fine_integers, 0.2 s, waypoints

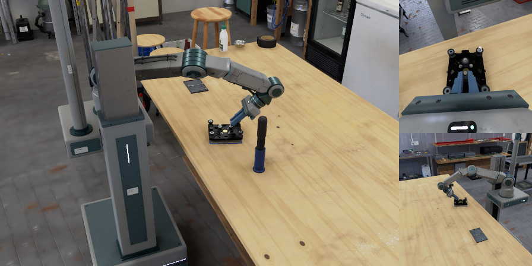R -168 -469 78, 22 69 -69, 95 -30 1, 11. Base. Camera -1564 210 1006, 79 -30 -54, -36 -93 -1
-16848,-46903,7776,-20344,-15033,-8792,1068,0,0,0

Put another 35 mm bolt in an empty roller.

-16706,-46863,7497,-20344,-15037,-8789,0,-6,-29,-1
